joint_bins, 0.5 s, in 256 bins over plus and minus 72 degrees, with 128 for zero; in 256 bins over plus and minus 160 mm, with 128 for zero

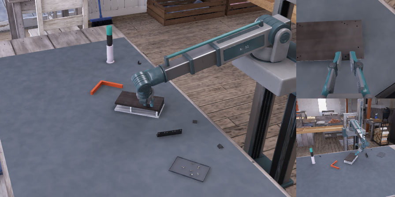R joints 3 77 106 102 -27 -100 -51, 614 -133 76, -37 -42 -83, -75 66 0, 20. Torso joints 680. Base. Camera 1319 1272 1097, -38 -76 -54, -90 44 2

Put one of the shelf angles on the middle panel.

128 126 130 130 125 127 129 29 128 128 128 128
